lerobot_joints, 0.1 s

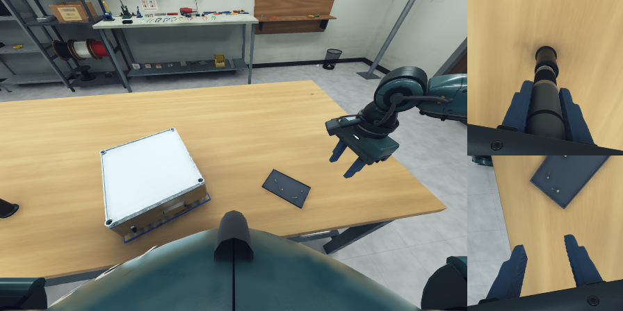R joints 120 64 -123 120 -82 79 -57, 387 -285 184, 0 0 -100, 95 30 0, 45. L joints 95 81 -96 42 -89 90 59, 339 735 177, 1 -1 -100, 99 14 0, 29. Torso joints 364. Base. Head 0 48. Camera 108 0 531, 67 0 -74, 0 -100 0
{"right_j1.pos": 119.9, "right_j2.pos": 64.4, "right_j3.pos": -122.7, "right_j4.pos": 119.6, "right_j5.pos": -81.6, "right_j6.pos": 79.3, "right_j7.pos": -56.5, "right_grip.pos": 41, "left_j1.pos": 95.5, "left_j2.pos": 81.2, "left_j3.pos": -96.0, "left_j4.pos": 42.4, "left_j5.pos": -88.6, "left_j6.pos": 90.3, "left_j7.pos": 59.1, "left_grip.pos": 27, "t1.pos": 364.4, "forward.pos": 0.0, "left.pos": 0.0, "turn_left.pos": 0.0, "pan.pos": 0.0, "tilt.pos": 47.9}

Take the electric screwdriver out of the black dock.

{"right_j1.pos": 114.5, "right_j2.pos": 58.8, "right_j3.pos": -122.1, "right_j4.pos": 117.1, "right_j5.pos": -83.5, "right_j6.pos": 74.9, "right_j7.pos": -67.3, "right_grip.pos": 34, "left_j1.pos": 98.9, "left_j2.pos": 80.6, "left_j3.pos": -94.5, "left_j4.pos": 41.6, "left_j5.pos": -91.9, "left_j6.pos": 94.1, "left_j7.pos": 58.9, "left_grip.pos": 14, "t1.pos": 364.5, "forward.pos": 0.1, "left.pos": 0.0, "turn_left.pos": 0.0, "pan.pos": 0.0, "tilt.pos": 47.8}
